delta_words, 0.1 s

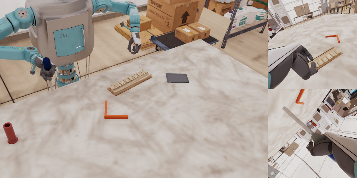R -384 786 1001, 10 0 -100, 99 -4 10, 0, tips 35 63 103, 20 36 69, 6 35 69. L 34 898 1444, -34 91 -24, -59 0 81, 0, tips 18 -36 106, 18 -58 107, 7 -43 74. Base. Camera 1060, 4 64 77, 100 -6 0

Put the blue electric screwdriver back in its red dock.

R right 0 tipaway 0t499502499i502511486m500509488 L right 0 open 1t500500500i500500500m500500500 B499444500
